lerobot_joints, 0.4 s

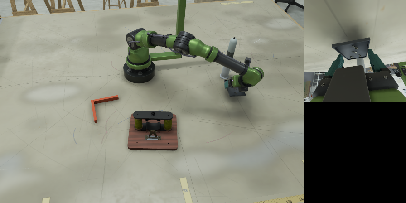R joints -31 65 40 60 -33 98 35, 232 445 817, -61 7 -79, -11 -99 0, 78. Camera 1078 -95 1652, -69 11 -72, 15 99 0
{"j1.pos": -30.9, "j2.pos": 64.9, "j3.pos": 40.4, "j4.pos": 59.8, "j5.pos": -32.7, "j6.pos": 97.8, "j7.pos": 34.6, "grip.pos": 83}

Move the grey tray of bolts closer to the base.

{"j1.pos": -33.7, "j2.pos": 68.8, "j3.pos": 33.9, "j4.pos": 47.6, "j5.pos": -55.6, "j6.pos": 127.3, "j7.pos": -8.8, "grip.pos": 72}
